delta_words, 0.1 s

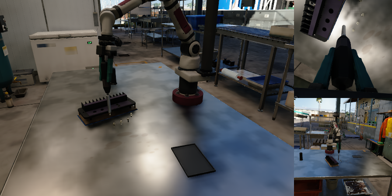R -182 267 832, -11 98 -16, 82 0 -57, 33. Camera 480, -1 40 92, 100 2 0

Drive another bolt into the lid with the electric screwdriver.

R left 11 up 20 away 34 tipaway 0 close 33
